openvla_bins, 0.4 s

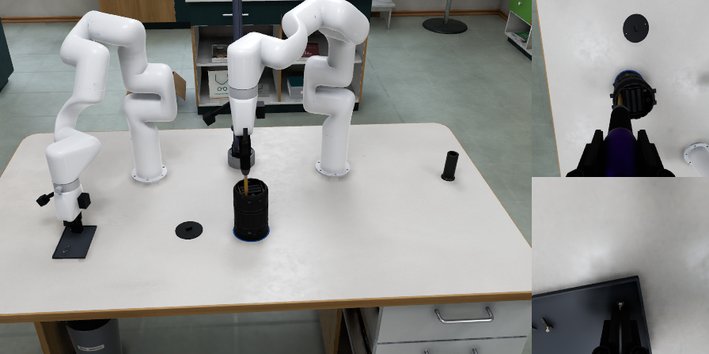R -582 149 1737, 0 83 55, 19 -54 82, 2. L -59 -92 1549, 0 83 56, -11 -55 83, 35. Camera 1119, 0 -83 -56

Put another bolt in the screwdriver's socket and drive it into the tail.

128 128 128 128 128 128 0 128 128 129 128 128 128 0
